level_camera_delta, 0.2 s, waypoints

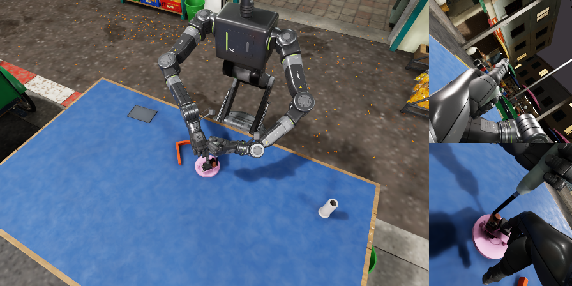R -62 1008 671, 0 100 -1, 40 -1 -92, 67, tips 15 -10 124, 14 101 125, 6 43 74, -10 40 66, -21 39 59. L -40 824 643, -77 -24 59, 57 13 81, 0, tips 68 -94 79, 21 -42 83, 6 -33 72, -11 -30 68, -28 -42 71. Base. Camera 1065, -1 81 59, 100 1 0

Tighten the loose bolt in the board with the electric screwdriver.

R499504501501500500501t500500500i501505499m500500500r500500500l500500499 L499490501500500500500t496498501i500500496m500498496r500498496l500500499 B500499500
